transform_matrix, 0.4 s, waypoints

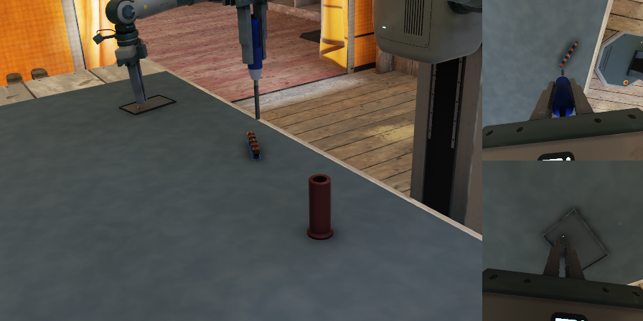R 721 -465 36, -6 5 -100, -61 -79 0, 10. L 626 55 249, 0 -1 -100, -95 -31 0, 33. Base. Camera 1254 1118 573, -43 -80 -42, -86 50 -6
right matrix: 0.789 -0.611 -0.063 0.721 -0.609 -0.792 0.050 -0.465 -0.081 -0.001 -0.997 0.036; gripper: 0.010
left matrix: 0.310 -0.951 -0.001 0.626 -0.951 -0.310 -0.006 0.055 0.005 0.003 -1.000 0.249; gripper: 0.033
base: 0.000 0.000 0.000

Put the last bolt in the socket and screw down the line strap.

right matrix: 0.788 -0.612 -0.067 0.720 -0.609 -0.791 0.053 -0.464 -0.085 -0.001 -0.996 0.036
left matrix: 0.310 -0.951 -0.001 0.625 -0.951 -0.310 -0.006 0.056 0.006 0.002 -1.000 0.250; gripper: 0.023
